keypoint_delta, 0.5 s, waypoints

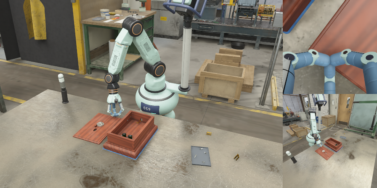R -154 884 1416, 10 94 -33, -96 18 23, 0, tips 0 -8 132, 7 4 132, -7 4 133. Base. Camera 907, 1 45 89, 100 -2 0

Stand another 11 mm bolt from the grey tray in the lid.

R500504500500500500500500500t500504498i494496495m508496494 B500500500
